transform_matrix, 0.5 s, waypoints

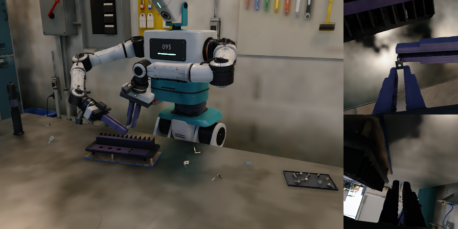R 419 -27 65, -22 85 -48, -94 -31 -12, 8. L 384 -17 88, -7 -34 -94, 26 -91 32, 12. Base. Camera 1260 807 495, -78 -55 -29, -57 82 0
right matrix: 0.247 -0.945 -0.215 0.419 -0.425 -0.305 0.852 -0.027 -0.871 -0.118 -0.477 0.065; gripper: 0.008
left matrix: 0.963 0.259 -0.068 0.384 0.221 -0.913 -0.343 -0.017 -0.151 0.315 -0.937 0.088; gripper: 0.012
base: 0.000 0.000 0.000

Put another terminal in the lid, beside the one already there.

right matrix: 0.266 -0.940 -0.214 0.426 -0.426 -0.314 0.848 -0.049 -0.865 -0.134 -0.484 0.075; gripper: 0.009
left matrix: 0.963 0.259 -0.068 0.384 0.221 -0.913 -0.343 -0.017 -0.151 0.315 -0.937 0.089; gripper: 0.000
